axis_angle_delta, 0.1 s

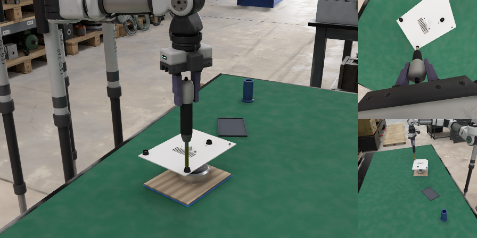R 707 -361 291, 0 0 -100, 50 86 0, 35. Base. Camera 1153 -1236 670, -43 81 -40, 88 47 -1

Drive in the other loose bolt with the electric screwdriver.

position: 0.1 0.1 0.1; gripper: 2.5
